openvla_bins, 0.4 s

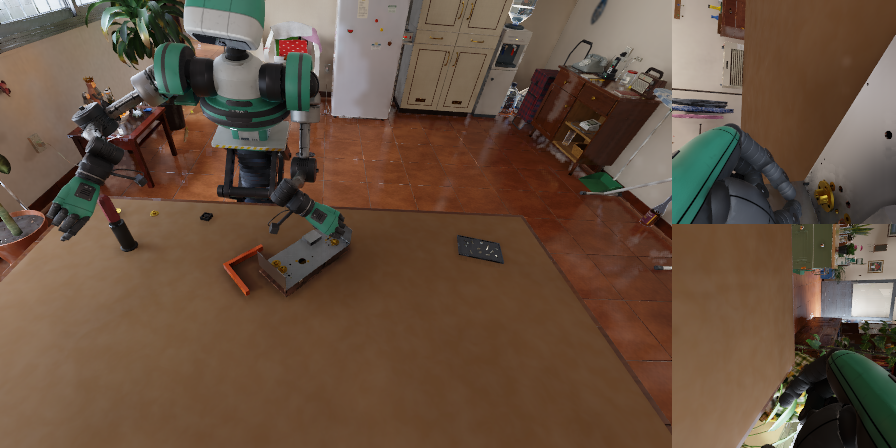R -683 14 777, -70 66 26, 37 65 -67, 23, tips 15 21 124, 15 74 125, 7 44 74, -10 40 66, -21 39 59. L -1 30 974, 37 29 88, -76 -45 47, 0, tips 16 -38 122, 17 -53 122, 6 -44 72, -10 -40 64, -21 -39 58. Base. Camera 1515, 7 -73 -68

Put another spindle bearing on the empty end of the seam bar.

128 128 128 128 128 128 60 128 128 128 128 128 128 128 128 128 128 128 128 128 128 128 127 128 128 128 128 128 26 126 141 132 126 113 132 128 128 130 128 128 130 128 128 130 128 128 128
